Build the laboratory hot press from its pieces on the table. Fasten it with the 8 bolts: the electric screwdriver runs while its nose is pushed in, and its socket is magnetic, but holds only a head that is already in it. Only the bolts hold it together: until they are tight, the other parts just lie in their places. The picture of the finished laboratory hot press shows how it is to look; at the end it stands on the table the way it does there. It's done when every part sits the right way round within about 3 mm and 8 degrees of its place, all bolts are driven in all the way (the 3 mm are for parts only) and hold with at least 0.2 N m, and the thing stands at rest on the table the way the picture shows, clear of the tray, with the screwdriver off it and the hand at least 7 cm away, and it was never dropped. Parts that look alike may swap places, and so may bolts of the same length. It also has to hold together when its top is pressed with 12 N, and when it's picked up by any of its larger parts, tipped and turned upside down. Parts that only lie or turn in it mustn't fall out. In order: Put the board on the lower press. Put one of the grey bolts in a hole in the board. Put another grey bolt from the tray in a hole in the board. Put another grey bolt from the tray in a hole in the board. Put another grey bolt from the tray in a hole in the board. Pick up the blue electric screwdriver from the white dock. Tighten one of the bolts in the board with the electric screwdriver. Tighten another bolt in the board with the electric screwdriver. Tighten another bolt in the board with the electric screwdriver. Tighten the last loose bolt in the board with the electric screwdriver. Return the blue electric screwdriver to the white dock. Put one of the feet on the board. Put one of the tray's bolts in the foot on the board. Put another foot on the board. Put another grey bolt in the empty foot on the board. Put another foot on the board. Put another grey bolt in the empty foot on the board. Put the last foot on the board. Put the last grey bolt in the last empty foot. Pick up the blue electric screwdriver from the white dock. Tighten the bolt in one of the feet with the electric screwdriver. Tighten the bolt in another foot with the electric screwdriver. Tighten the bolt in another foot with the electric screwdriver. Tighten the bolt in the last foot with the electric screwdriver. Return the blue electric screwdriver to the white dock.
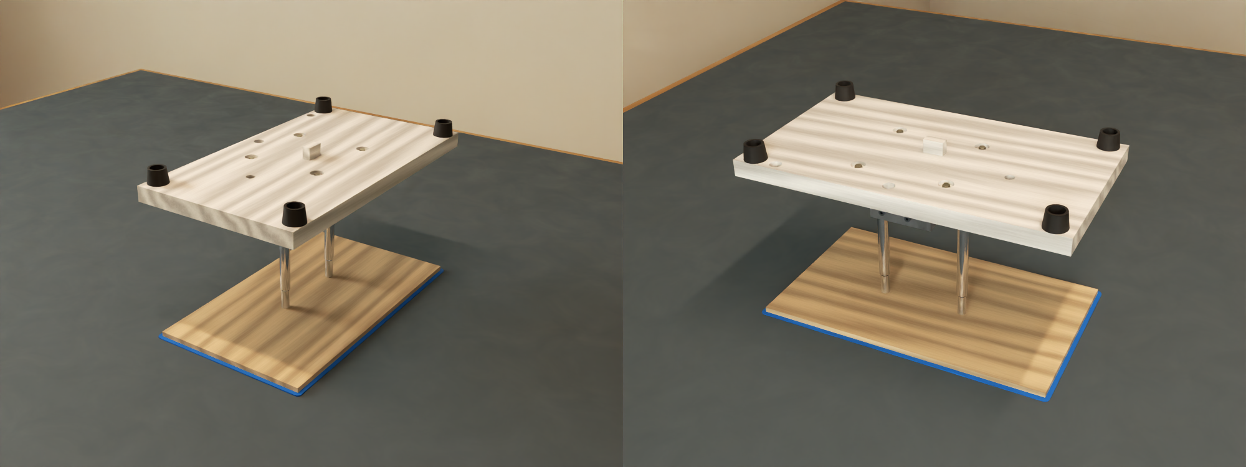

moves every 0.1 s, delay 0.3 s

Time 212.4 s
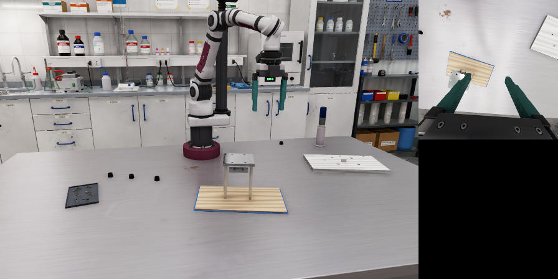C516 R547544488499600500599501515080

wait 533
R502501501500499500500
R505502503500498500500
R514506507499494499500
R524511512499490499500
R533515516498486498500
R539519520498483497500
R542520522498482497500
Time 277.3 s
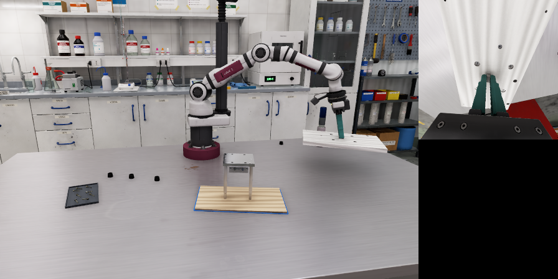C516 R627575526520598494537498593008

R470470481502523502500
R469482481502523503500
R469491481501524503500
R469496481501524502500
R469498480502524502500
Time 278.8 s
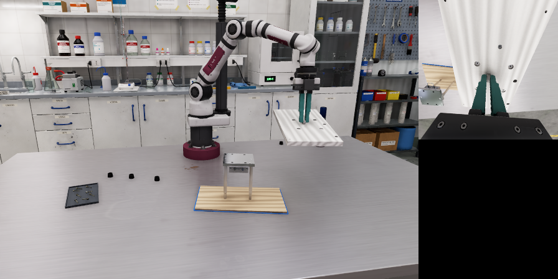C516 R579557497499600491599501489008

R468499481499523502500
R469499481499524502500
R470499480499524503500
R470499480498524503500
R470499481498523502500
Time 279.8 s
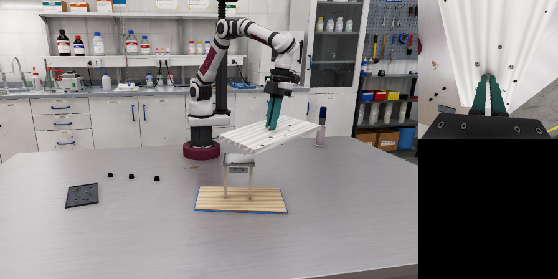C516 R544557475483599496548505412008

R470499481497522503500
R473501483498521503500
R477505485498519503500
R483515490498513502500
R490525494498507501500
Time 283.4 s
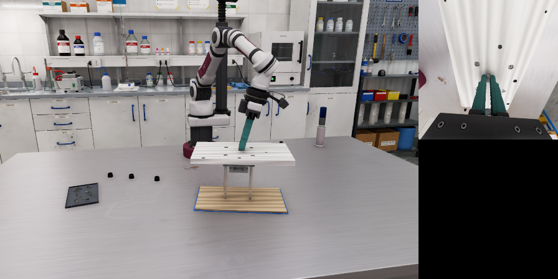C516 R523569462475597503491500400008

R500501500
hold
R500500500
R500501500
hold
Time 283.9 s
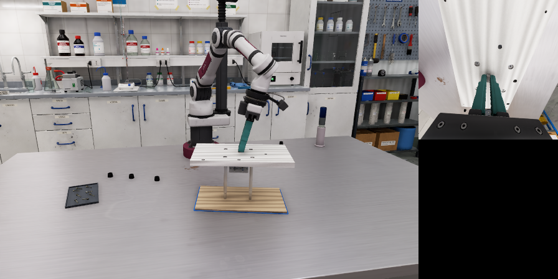C516 R522570462475597503491500400008

R501501500
hold
R500500500
hold
hold
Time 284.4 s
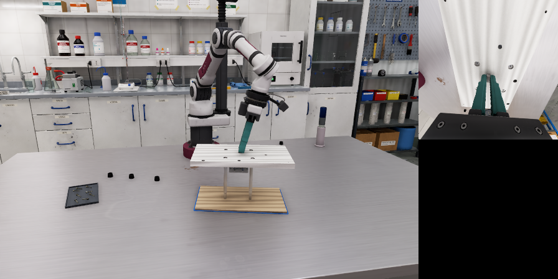C516 R523571462475597503491500400008

hold
hold
hold
hold
hold
hold
hold
hold
hold
hold
hold
hold
hold
hold
hold
hold
hold
hold
hold
R500501500500500500514
R500501500500500500513
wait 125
R500495500
R500486500
R497484500500501500500
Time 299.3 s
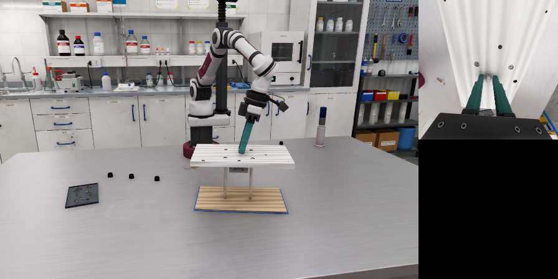C516 R523571462475597503491500400021

R493488501500502499500
R483494503500504499500
R471498504500507499500
R460499505500510498500
R453499507500512497496
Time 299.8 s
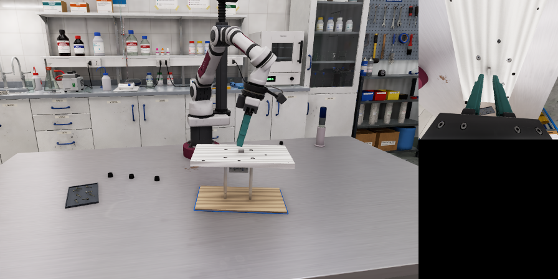C516 R520565463476597503489500401021

R451500508500513497500
R450500508500513498500
R449500508500513498500
R450499508500513498500
R449500509500513499500
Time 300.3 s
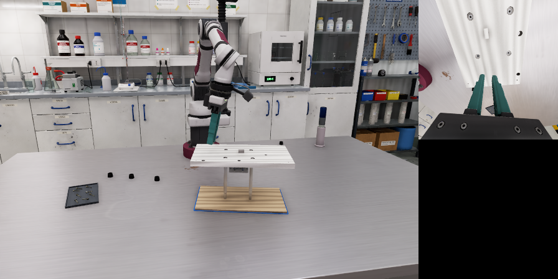C516 R494565467483598507467501406017

R449500508499513499500
R449500508499514498500
R450500508499514498500
R450500508498514499500
R449501508498513500500
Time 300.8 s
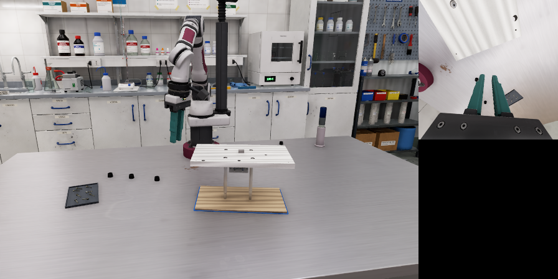C516 R470565471490599509447502415017

R450505508498513499500
R451510508498514499500
R452518507498513500500
R455525506498512500500
R457530506498512500500
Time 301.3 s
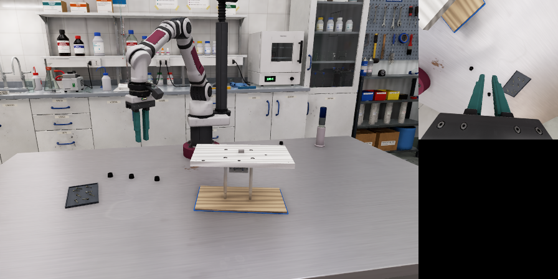C516 R443566476497600507427502432017

R458532506498512500500
R459533507498511500500
R460534506497511501500
R462536505497511501500
R468538505498509501500
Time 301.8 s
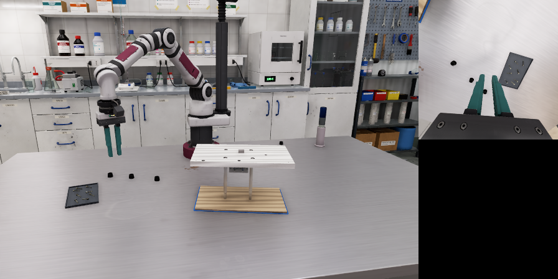C516 R417583480501600504412503452017

R477537504499506501500
R488532501499503501500
R496523500499501501500
R498513500
R499505500
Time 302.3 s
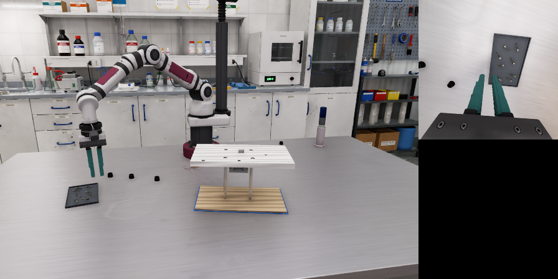C516 R403602482501600501406502465017

hold
hold
hold
hold
hold
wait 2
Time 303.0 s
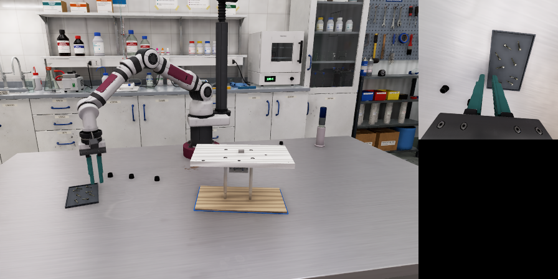C516 R402605483500600501406501465017

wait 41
R500501499500500500493
R500503499
R500505499
R500509500
R500511500
R500509500
R500505500
hold
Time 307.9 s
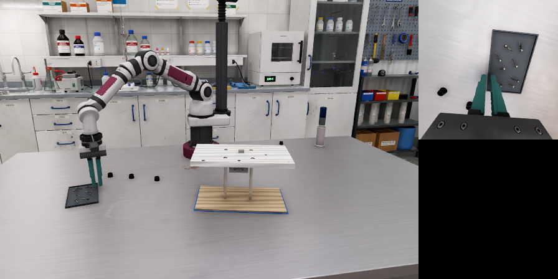C516 R403609482501600501406501465009

hold
R500500500500500500491
hold
hold
hold
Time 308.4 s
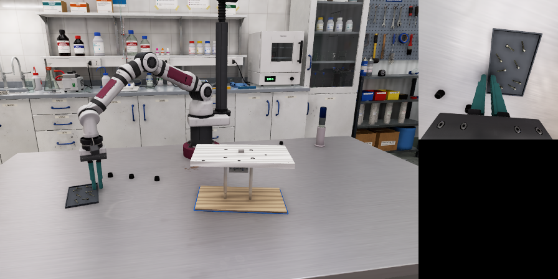C516 R403610482501600501406501465009

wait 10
R502500502
R506500506
R511500511
R516500516
R519500519
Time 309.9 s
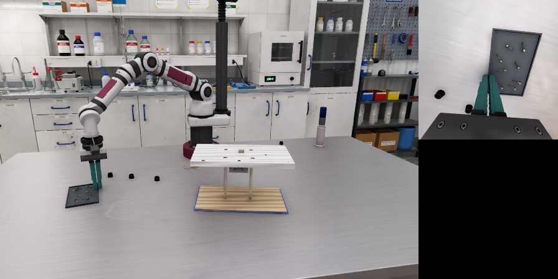C516 R403610483500600500406500465003

R520500521
R519500521
R518500519
R515500516
R510500511
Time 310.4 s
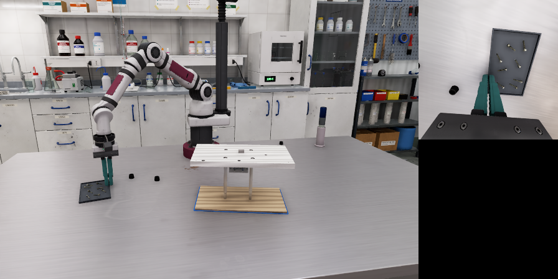C516 R411610491500600500406500465003

R507500507
R504500504
hold
hold
hold
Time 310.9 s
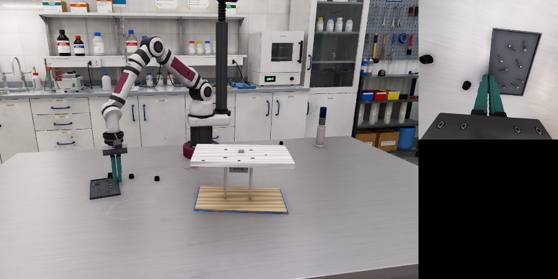C516 R416610496500600500406500466003

hold
hold
hold
R501500501500500500514
R501500501500500500507
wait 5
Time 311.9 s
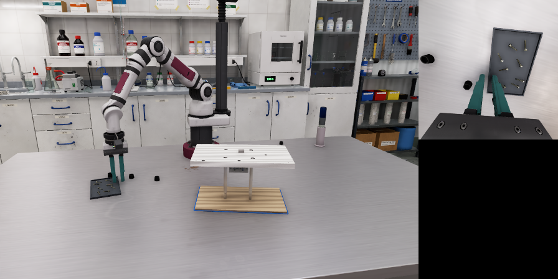C516 R416610496500600500406500466010

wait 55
R500498500
R500490500
R500483500500499500500
R500485500500496500500
R499491498500491500500
R498496496500483499500
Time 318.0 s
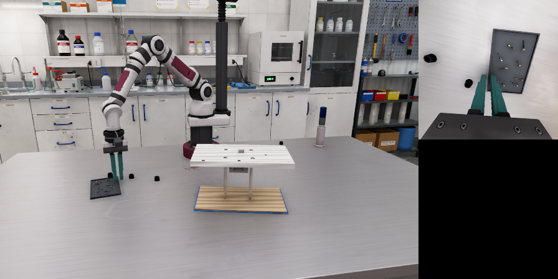C516 R416606496500600500406500465010

R497498494500475499500
R497498494499470500500
R497498493499467500500
R496498492499466500500
R496498492499466500500
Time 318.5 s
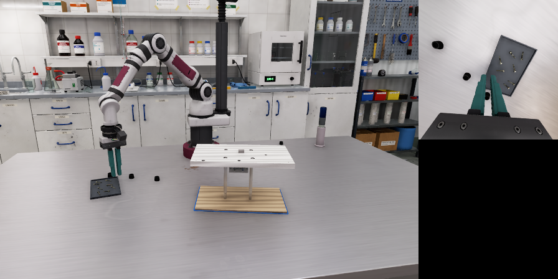C516 R415603495501600500421501438010

R496499493498467500500
R496499493498467500500
R497498493498467500500
R496498492498466500507
R496498492498466501500
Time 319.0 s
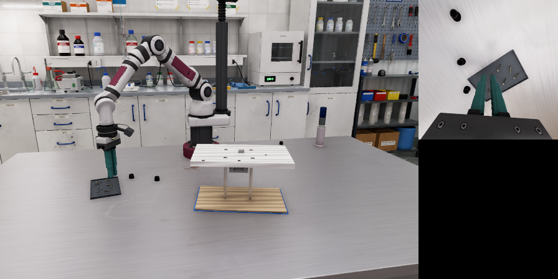C516 R413602491502600498474499404010

R496498493498467501500
R497498493498467501500
R497499493498467501500
R496498492497466501500
R496498492497466501500
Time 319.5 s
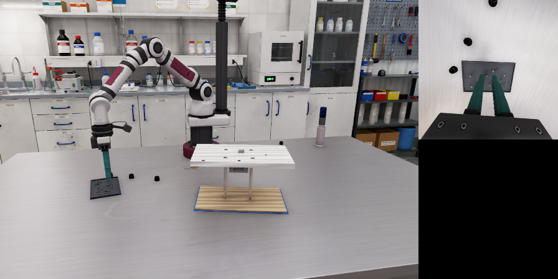C516 R411601487503600496536495407017

R496498493497467501500
R497498493497467502500
R497498493497467502500
R496498492497467502500
R496499493497467502500
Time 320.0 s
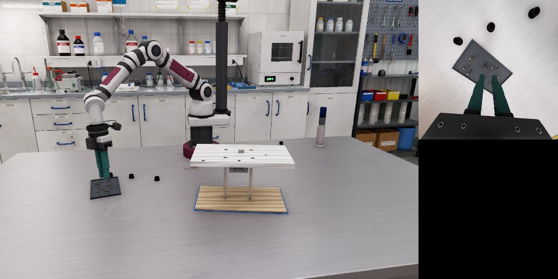C516 R409600482505600493588493453017

R496499493496467502500
R496498492496466502500
R497498492496467503500
R497498493496469503500
R497499494497473502500
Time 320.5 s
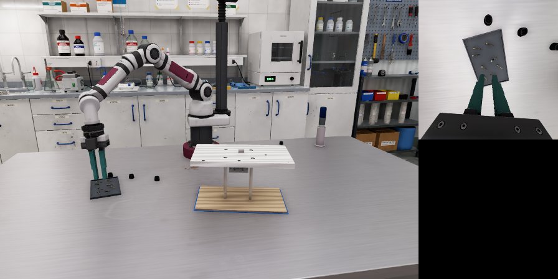C516 R407599478507599491599494508017

R498504496498481502500
R499509498498489501500
R500514499499495500500
R500515500
R500509500
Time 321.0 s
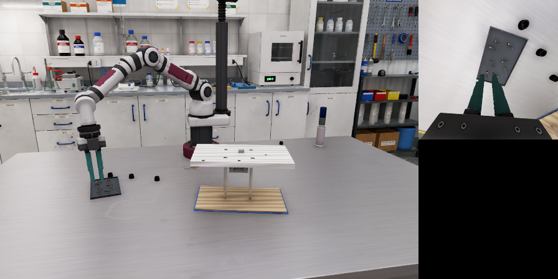C516 R406600475508599489584499554017

hold
R499500500
hold
R500500500
hold
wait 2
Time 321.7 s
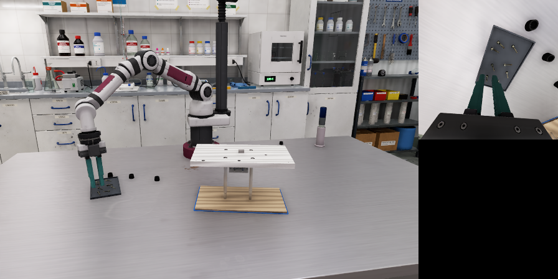C516 R406605475508599489583500556017

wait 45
R500501499500500500495
R500502498
R500505497
R500510498
R500512499
R500509500
R500506500
hold
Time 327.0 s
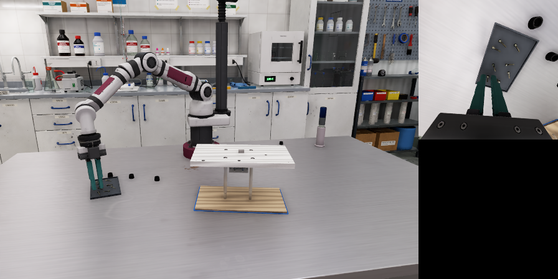C516 R406607474508599489583499556012

hold
R500501500500500501488
hold
hold
hold
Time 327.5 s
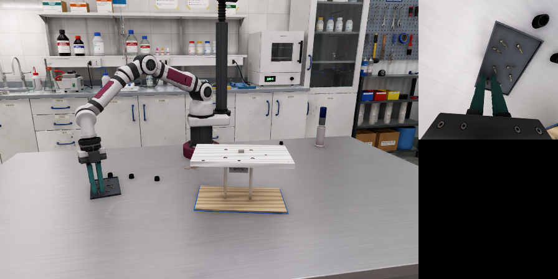C516 R406610474508599489583499556012

hold
hold
hold
hold
hold
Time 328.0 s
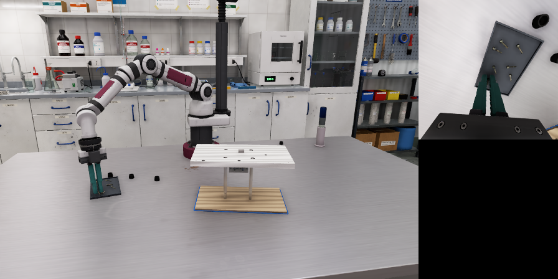C516 R406610474507599489583500556006

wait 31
R500498500
R500492500
R501479500500501499500
R505467500500502498500
R514459498500506495500
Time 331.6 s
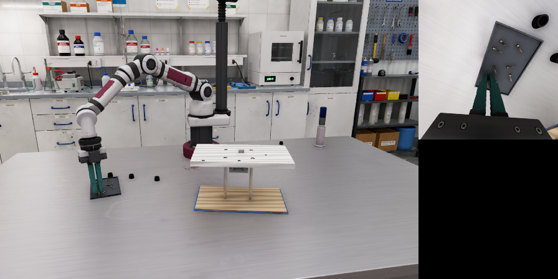C516 R406609474507599489583500556006

R524455496501511492500
R532455494502515489500
R537457492503517487500
R540459492504519486500
R542459493505519485500
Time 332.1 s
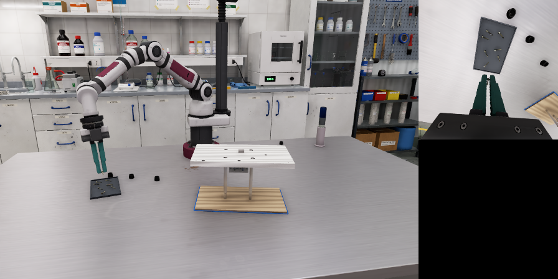C516 R413589473513598487589494545006

R543460494506519485500
R543462493507519484500
R546469492509520483500
R550477491510521482500
R552487490512522481500
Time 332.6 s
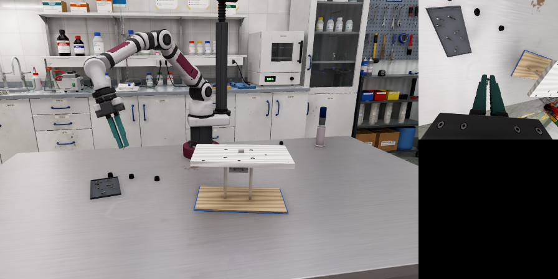C516 R435567469532594487595469509006

R553495490514522480500
R553499490515521481500
R552500490516520482500
R552500490517519481500
R552500490518518481500
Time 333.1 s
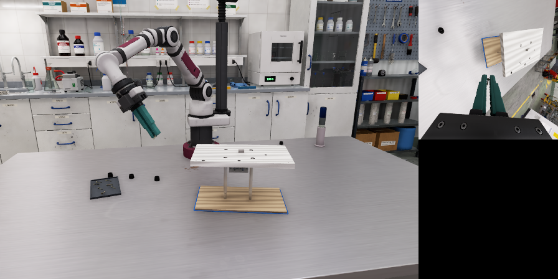C516 R462558463556582488575444464006

R553500490520517482500
R553500490521516482500
R553499491522515482500
R552499491523513482500
R552499490524512482500
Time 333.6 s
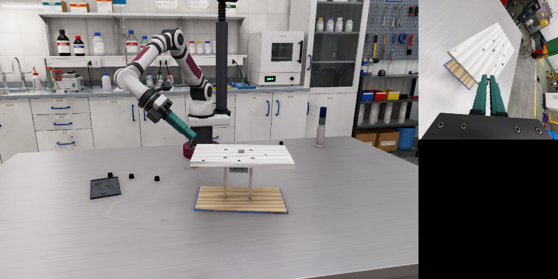C516 R490558458576564491537446425006

R552500490525511483500
R549500490524510484500
R544501491522508486500
R532504493516505490500
R519509496510503494500
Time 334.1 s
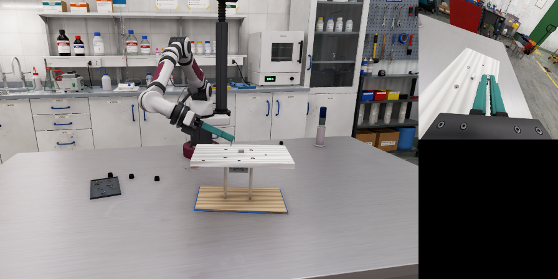C516 R519558452591540496505479402006

R510514498505502496500
R503516500
R500510500
R500503500
hold
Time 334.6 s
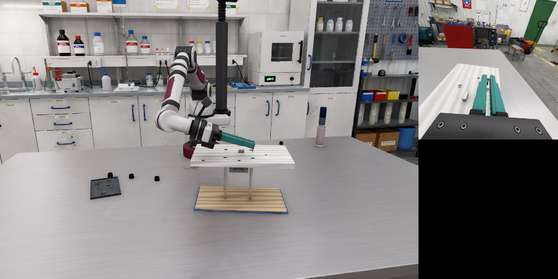C516 R531562450596528497497500400006

hold
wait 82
R500502500
R500503499
R500503499
R500503500
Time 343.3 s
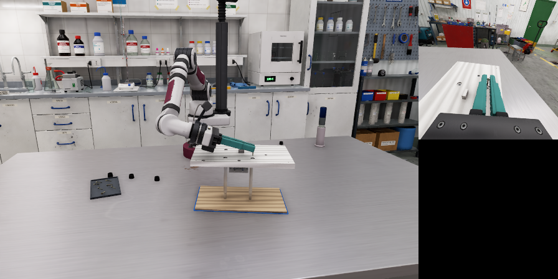C516 R531564450596528497497500400006

R500503500
R499503499
R500502499
R500501500
R500501500
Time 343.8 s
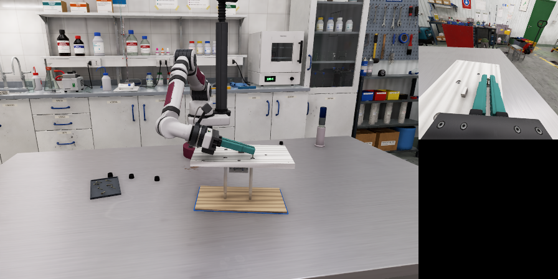C516 R531566450596528497497500400006

R500502500
hold
R500502500
R500502500
hold
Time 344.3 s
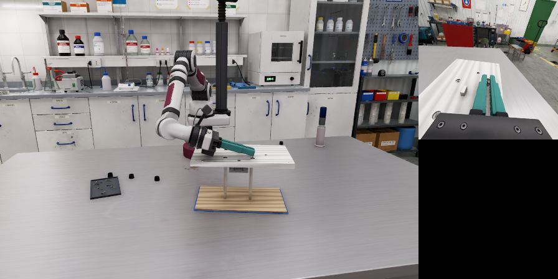C516 R531567450596528497497500400006

R500501500
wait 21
R500501500
R500502500
R500502500
R500502500
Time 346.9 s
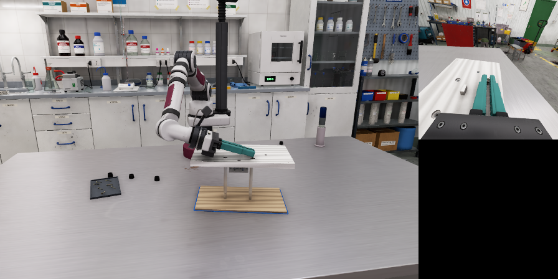C516 R531568450596528497497500400006

hold
hold
hold
hold
hold
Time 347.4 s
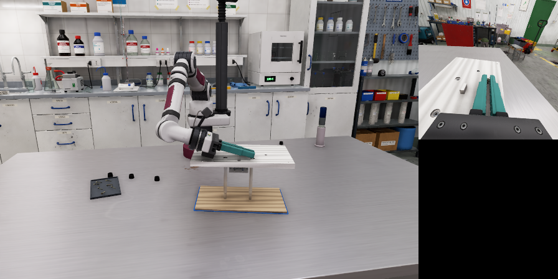C516 R531568450596528497497500400006

hold
R500500500500500500514
R500500500500500500509
hold
hold
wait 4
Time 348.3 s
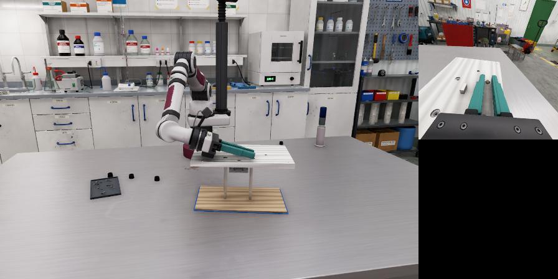C516 R531568450596528497497500400015

hold
hold
hold
hold
hold
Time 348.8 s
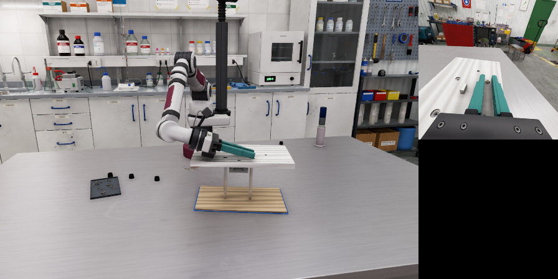C516 R531568450596528497497500400015

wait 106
R500499500
R500493500
R500484500
R496484501502501502500
R489490502504502503500
R477495504509503506500
R464498506513505510500
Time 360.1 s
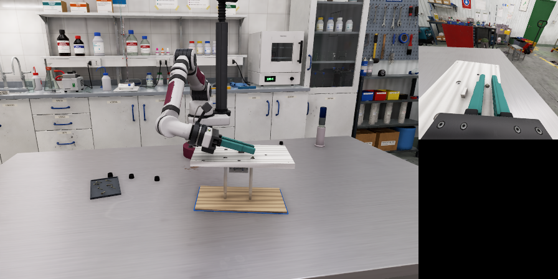C516 R531564450596528497497500400015

R454500507516507513500
R449501508518509515505
R448501509518510515500
R448500509518512515500
R447500508517513516497
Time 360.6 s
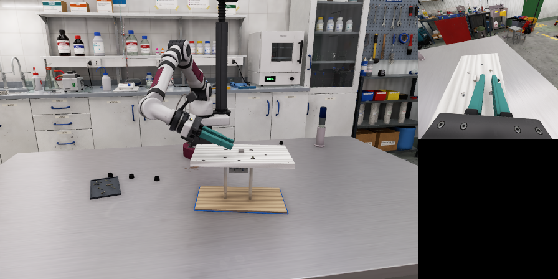C516 R513562453589545495485521403015

R447501508516514516500
R448501509516515515500
R447500509515516515507
R447500509514517515500
R447500509513518515500
